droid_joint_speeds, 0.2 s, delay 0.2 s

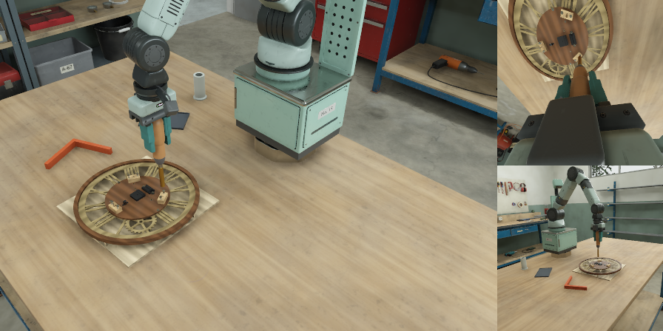R joints -8 31 -10 116 10 33 80, 429 -32 201, 0 0 -100, -100 -2 0, 34. Camera 889 698 791, -57 -54 -62, -70 71 2

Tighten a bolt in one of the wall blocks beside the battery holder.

[0.01, 0.11, 0.01, -0.14, 0.02, 0.02, -0.01, 1.00]
